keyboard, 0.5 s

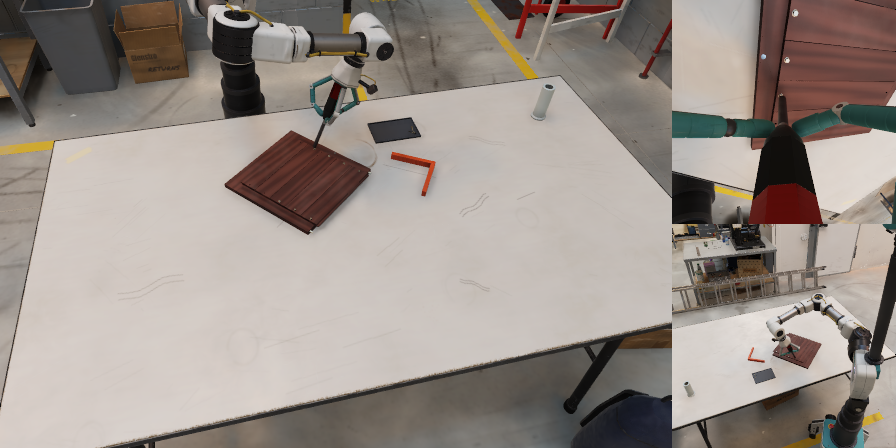R -29 923 1178, -40 90 -16, -77 -43 -48, 18, tips 0 -15 166, 13 7 166, -15 7 166. Base. Camera 1783, 1 76 66, 100 -1 0

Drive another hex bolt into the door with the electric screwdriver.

> d68 r11 w29 i4 q1 l7 x15
